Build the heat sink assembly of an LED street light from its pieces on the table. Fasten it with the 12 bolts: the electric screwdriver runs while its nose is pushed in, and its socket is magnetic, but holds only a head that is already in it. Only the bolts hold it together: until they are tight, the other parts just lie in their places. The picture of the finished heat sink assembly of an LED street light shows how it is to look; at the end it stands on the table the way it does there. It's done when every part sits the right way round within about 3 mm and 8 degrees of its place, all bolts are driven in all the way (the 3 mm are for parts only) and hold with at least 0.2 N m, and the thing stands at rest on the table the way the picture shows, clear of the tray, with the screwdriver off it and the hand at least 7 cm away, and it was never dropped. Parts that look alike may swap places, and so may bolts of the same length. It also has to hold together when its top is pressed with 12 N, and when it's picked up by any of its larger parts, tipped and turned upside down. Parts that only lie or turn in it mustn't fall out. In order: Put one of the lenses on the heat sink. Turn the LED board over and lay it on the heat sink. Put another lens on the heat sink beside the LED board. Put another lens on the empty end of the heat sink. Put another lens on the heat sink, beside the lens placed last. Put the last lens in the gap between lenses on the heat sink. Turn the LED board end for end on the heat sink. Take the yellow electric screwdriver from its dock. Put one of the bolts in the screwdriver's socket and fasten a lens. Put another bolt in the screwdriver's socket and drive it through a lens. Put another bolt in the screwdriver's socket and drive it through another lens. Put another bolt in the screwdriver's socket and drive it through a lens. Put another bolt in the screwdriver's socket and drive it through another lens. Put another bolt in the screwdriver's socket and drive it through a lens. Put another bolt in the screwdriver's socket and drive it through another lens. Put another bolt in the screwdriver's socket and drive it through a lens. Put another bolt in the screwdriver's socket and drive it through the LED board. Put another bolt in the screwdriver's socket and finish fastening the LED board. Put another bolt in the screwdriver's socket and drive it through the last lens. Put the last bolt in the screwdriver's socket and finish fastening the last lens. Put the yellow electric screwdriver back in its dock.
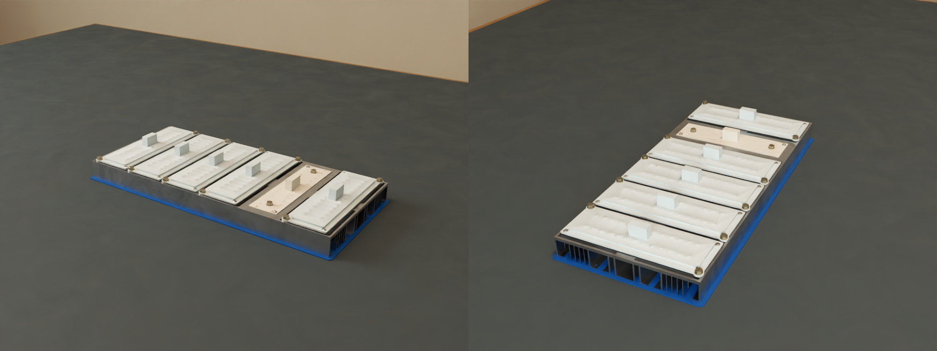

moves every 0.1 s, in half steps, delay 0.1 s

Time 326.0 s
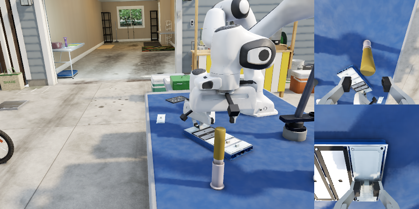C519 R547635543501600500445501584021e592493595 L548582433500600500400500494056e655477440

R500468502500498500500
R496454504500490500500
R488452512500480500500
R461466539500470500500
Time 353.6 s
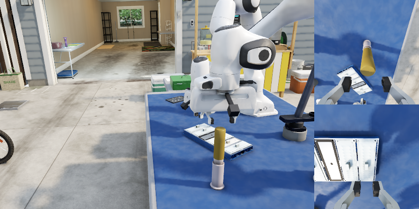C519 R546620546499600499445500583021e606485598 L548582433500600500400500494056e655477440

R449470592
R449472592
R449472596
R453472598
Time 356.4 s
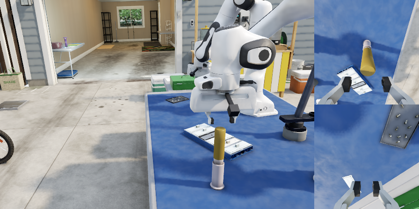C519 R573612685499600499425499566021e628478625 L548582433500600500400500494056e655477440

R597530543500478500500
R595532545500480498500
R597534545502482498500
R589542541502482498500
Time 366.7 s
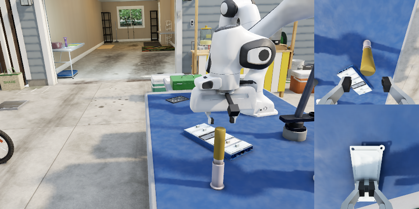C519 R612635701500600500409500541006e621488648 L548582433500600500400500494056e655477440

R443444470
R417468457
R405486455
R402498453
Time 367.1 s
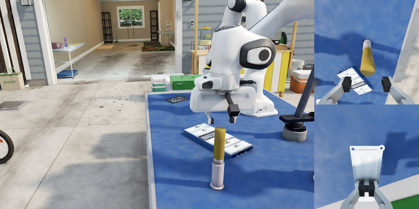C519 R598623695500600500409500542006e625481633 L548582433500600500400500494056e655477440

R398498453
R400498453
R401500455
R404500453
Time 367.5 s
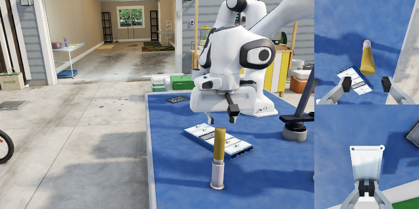C519 R580623687500600500409500542006e621481632 L548582433500600500400500494056e655477440

R404500449
R406500443
R408500439
R412498433
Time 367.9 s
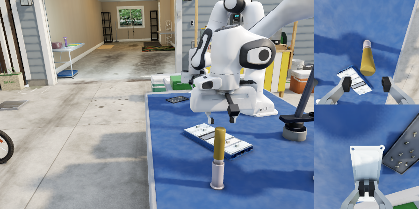C519 R559623676501600500409501542006e613483630 L548582433500600500400500494056e655477440

R416498427
R425500421
R431502418
R437500412
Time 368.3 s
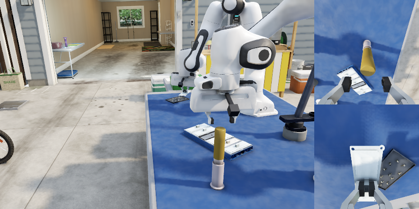C519 R539623659501600500409501542006e605485625 L548582433500600500400500494056e655477440

R443500408
R449498404
R457500401
R465498399
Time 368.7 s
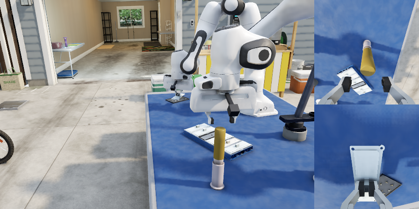C519 R527623639500600500409500542006e601486619 L548582433500600500400500494056e655477440

R475498397
R482498393
R488502390
R496502390
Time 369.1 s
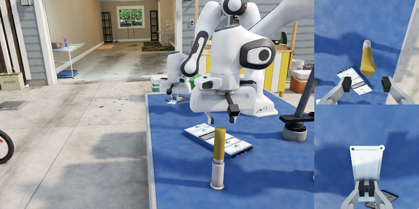C519 R522623616500600500409500542006e599487612 L548582433500600500400500494056e655477440

R502500392
R510498392500504500500
R518498395500512500500
R526498395498518500500
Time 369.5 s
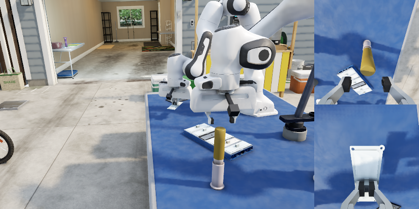C519 R522623596500600500410500543006e599487607 L548582433500600500400500494056e655477440

R533500397498520500500
R541500399500520500500
R547498404500520500500
R551496408498518500500
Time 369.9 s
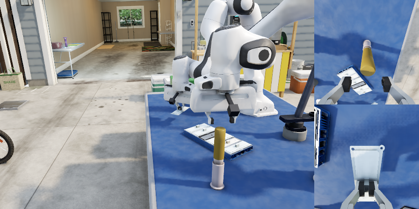C519 R529623574500600500417500556006e602487600 L548582433500600500400500494056e655477440

R555498410498518500500
R557500408500518500500
R559500408500520500500
R561498410500520500500
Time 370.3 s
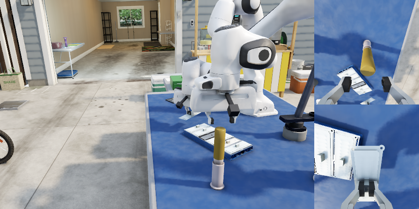C519 R541622552500600500428500569006e607486593 L548582433500600500400500494056e655477440

R561500408500518500500
R559504408498518500500
R559512412498516500500
R550526428500514500500
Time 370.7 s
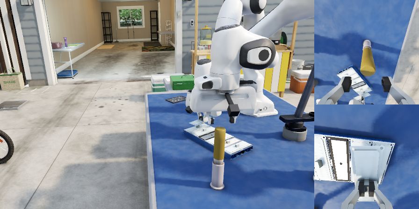C519 R553622534499600500438499578006e609486588 L548582433500600500400500494056e655477440

R536542447500512500500
R519544473498508498500
R508534492
R500518500
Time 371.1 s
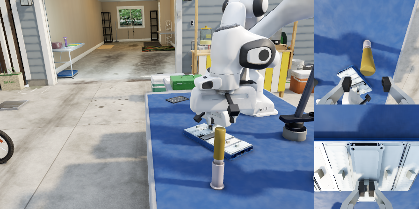C519 R561630522500600500445500584006e606491579 L548582433500600500400500494056e655477440

R500508502
hold
hold
hold
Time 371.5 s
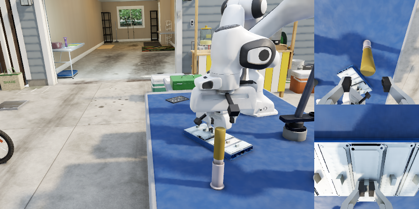C519 R561632523500600500445500584006e605492578 L548582433500600500400500494056e655477440

hold
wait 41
R500506498
R500512498502500500500
R500512498
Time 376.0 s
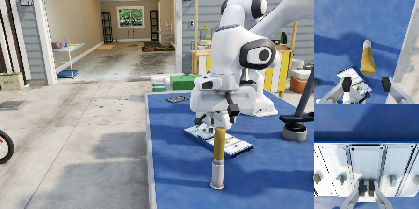C519 R561633522500600500445500583006e605492578 L548582433500600500400500494056e655477440

R500508498
R500508500
R500508500
hold
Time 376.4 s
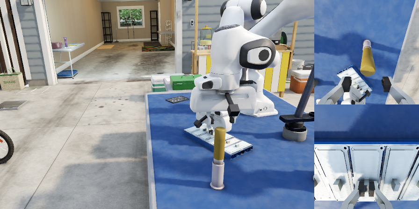C519 R561635522500600501445500583006e604494576 L548582433500600500400500494056e655477440

hold
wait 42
R500502500500500500515
hold
hold
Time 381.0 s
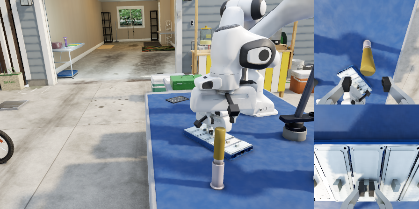C519 R561635522500600500445500583015e604494576 L548582433500600500400500494056e655477440

hold
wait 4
R500494500
R500478500
R500462504500502500487
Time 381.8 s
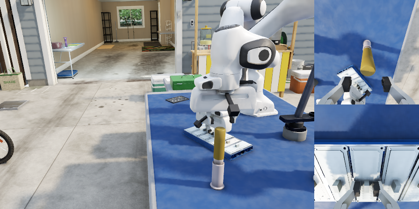C519 R561635522500600500445500583021e604494576 L548582433500600500400500494056e655477440

R498448514
R493448536500504500500
R482464569500504500500
R477486597502504500500
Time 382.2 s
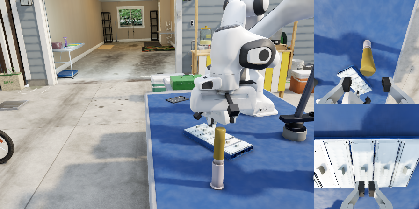C519 R560625526499600500446500584007e609488583 L548582433500600500400500494056e655477440

R474498609500504500500
R476500609500504498500
R474500611502506498500
R474498609502506500500
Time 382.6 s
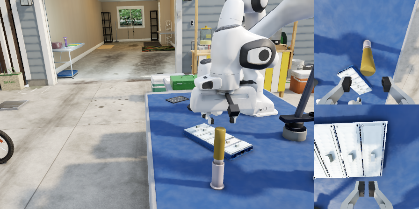C519 R555623548500600500449500586007e612484592 L548582433500600500400500494056e655477440

R476496609500506500500
R478496609500506500500
R474496607502506500500
R474498609502506500500
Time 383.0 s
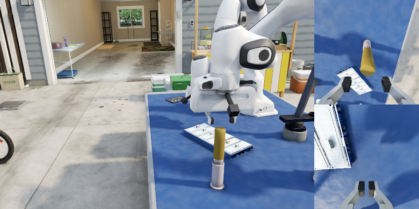C519 R550622574500600500452500588007e614481602 L548582433500600500400500494056e655477440

R474496609502506500500
R476494609502506500500
R476494609500506500500
R476496611500506500500
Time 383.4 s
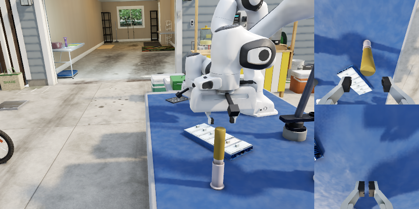C519 R546622594500600500455500590007e614481606 L548582433500600500400500494056e655477440

R476498611502506500500
R476498609502506500500
R476498609502506500500
R474498609502506500500
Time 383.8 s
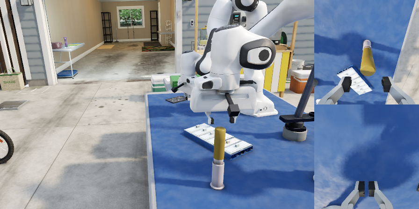C519 R541621618500600500459500591007e613481612 L548582433500600500400500494056e655477440

R474496607502506500500
R474496607500506500500
R474496609
R476498611502506500500
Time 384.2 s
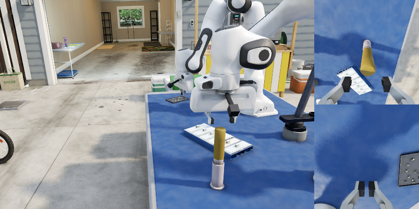C519 R536620641500600500462500593007e608483617 L548582433500600500400500494056e655477440

R474496609502506502500
R476496605502506500500
R479496601502506500500
R483496587
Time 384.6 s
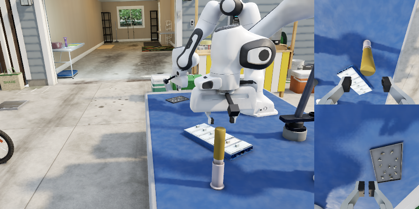C519 R531619665500600500465500594007e602487623 L548582433500600500400500494056e655477440

R486496566500504502500
R489496540
hold
R498500504502500500500
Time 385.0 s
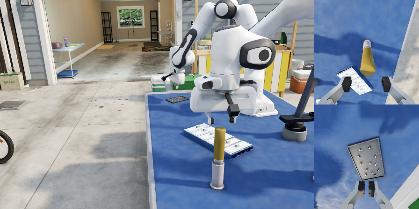C519 R528619679500600499468501595007e598490628 L548582433500600500400500494056e655477440

hold
hold
hold
hold
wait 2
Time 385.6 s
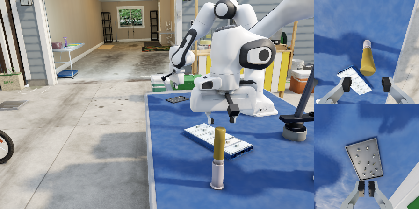C519 R528619680500600500468500595007e598490628 L548582433500600500400500494056e655477440

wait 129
L500504512500502500500
L501508528500508500500
L504516554500518500500
L505522576500524500500
L509528594500530500500
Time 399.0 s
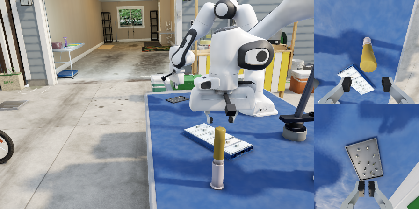C519 R528619680500600500468500595007e598490628 L549584439500600500400500501056e654477440

L513528600500534500500
L519528603500538500500
L521530601500542500466
L527532597502544500500
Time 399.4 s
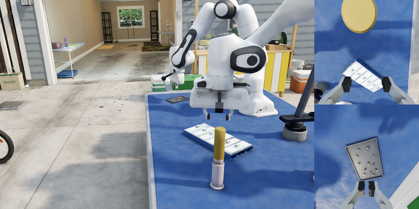C519 R528619680500600500468500595007e598490628 L552589460500600499403500525056e651477441

L535530595502546498500
L545528592500550500500
L553530590500552500500
L557536584502552500500
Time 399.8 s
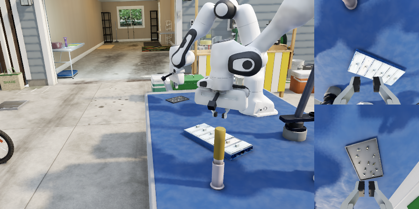C519 R528619680500600500468500595007e598490628 L561597483500600499421501561022e648477443

L555546578502548498500
L550564562500536498500
L539582545500522500500
L525594529502510500500
